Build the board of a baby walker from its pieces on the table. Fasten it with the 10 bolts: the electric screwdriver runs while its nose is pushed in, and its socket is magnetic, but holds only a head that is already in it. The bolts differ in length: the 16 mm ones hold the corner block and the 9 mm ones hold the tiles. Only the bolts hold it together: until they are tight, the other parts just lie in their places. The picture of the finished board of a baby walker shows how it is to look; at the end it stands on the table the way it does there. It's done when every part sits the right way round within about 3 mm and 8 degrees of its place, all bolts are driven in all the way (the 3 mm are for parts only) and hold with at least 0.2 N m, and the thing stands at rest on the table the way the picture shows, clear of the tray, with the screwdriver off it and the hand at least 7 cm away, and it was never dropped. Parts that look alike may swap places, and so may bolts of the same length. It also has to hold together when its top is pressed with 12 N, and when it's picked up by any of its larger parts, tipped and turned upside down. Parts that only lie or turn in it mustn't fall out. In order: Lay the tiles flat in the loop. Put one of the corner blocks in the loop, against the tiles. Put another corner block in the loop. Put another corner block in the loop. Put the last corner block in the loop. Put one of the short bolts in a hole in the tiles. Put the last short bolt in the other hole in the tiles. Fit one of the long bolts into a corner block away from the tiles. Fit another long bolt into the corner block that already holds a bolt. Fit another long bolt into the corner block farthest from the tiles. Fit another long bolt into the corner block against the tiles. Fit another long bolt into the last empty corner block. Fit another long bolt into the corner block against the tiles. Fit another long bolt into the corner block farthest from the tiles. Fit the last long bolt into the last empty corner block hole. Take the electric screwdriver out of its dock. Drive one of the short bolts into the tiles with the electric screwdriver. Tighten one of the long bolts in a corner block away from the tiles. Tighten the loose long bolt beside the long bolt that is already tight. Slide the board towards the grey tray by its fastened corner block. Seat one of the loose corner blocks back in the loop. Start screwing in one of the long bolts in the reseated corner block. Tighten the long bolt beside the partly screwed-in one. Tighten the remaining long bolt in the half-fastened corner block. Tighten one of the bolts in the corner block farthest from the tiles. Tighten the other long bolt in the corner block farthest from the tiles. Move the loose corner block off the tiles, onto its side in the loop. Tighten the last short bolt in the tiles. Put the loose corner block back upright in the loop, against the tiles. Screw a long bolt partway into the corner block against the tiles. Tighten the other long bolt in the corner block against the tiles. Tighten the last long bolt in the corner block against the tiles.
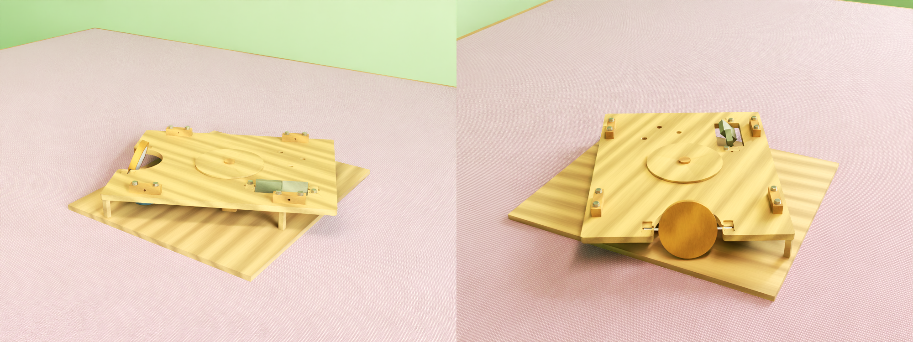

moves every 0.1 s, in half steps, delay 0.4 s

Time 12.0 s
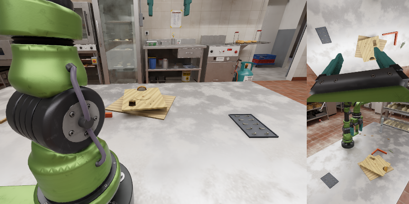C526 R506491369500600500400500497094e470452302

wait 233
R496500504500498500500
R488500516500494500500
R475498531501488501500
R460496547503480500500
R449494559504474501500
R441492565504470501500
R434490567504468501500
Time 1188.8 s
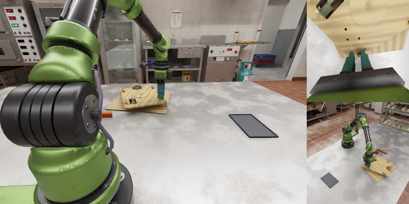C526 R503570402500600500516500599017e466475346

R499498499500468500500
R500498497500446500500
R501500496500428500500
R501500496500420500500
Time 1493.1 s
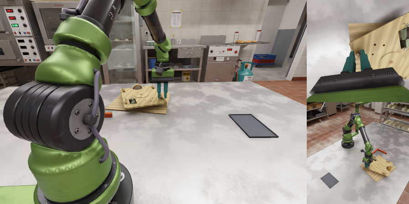C526 R505571402500600500400500502016e480472341

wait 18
R500500500500494500500
R501500499500486500500
R501500499500476500500
R500500500500474500500
R500500500500478500500
R500500500500484500500
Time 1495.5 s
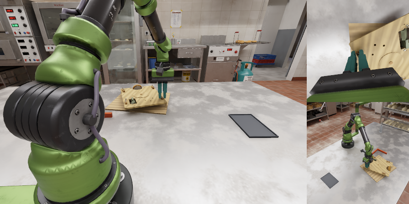C526 R505571402500600500400500499011e480472341

hold
hold
R500500500500500500500
hold
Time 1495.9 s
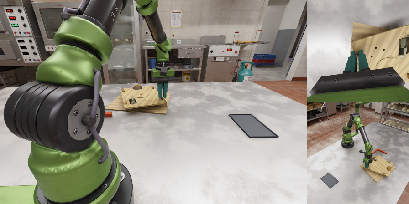C526 R505571402500600500402500482011e481472340

hold
hold
hold
hold
hold
R500502500
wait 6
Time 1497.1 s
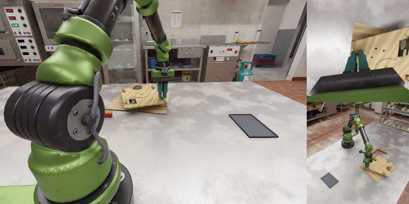C526 R505571402500600500402500480011e482472340

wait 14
R500500500500500500489
hold
hold
hold
R499500501
hold
hold
hold
hold
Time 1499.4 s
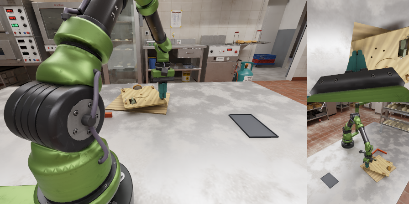C526 R505571402500600501402500480005e482472340

hold
hold
hold
hold
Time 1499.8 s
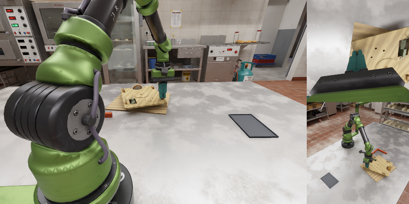C526 R505571402500600500402500480005e482472340

hold
hold
hold
hold
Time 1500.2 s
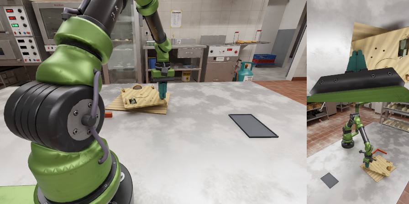C526 R505571402500600500402500480005e482472340

hold
hold
hold
hold
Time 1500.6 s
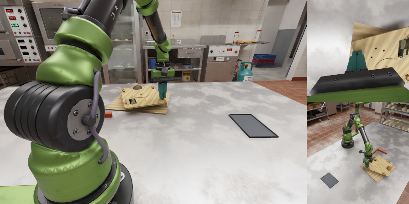C526 R505571402500600500402500480005e482472340

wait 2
R499500501500502500500
R499500501500504500500
R499500501500506500500
R499498501500508500500
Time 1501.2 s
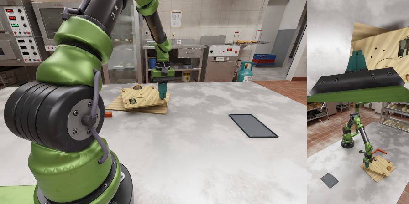C526 R505571402500600500402500480005e482472340

R499498501500508500500
R499498501500508500500
R499498501500508500500
R500498500500510500500
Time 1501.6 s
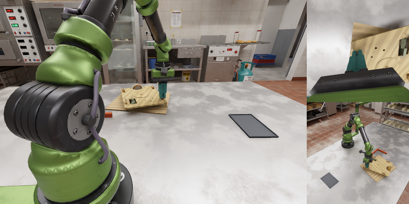C526 R505571402500600500402500483005e481472340

R500498500499510501500
R500498500499508501500
R500498500500508500500
R500498500500510500500
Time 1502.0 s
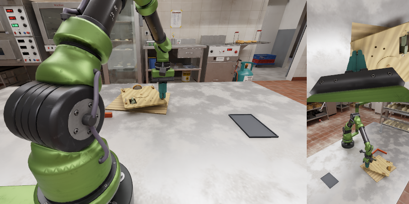C526 R505571402500600501401500488005e481472340

R500498500500510500500
R500498500500508500500
R500498500500508500500
R500498500500508500500
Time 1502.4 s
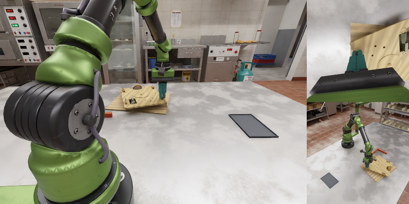C526 R505571402500600500400500494005e481472340

R500498500500510500500
R500498500500510500500
R500498500500508500500
R500498500500508500500
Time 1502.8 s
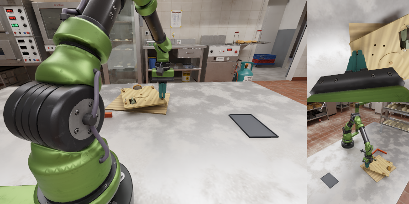C526 R505571402500600500400500500005e480472341

hold
hold
hold
hold
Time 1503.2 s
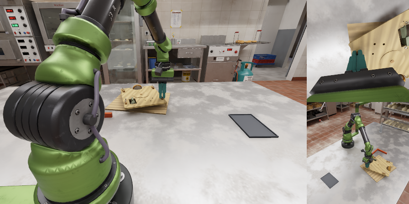C526 R505571402500600500400500507005e480472341

hold
hold
hold
hold
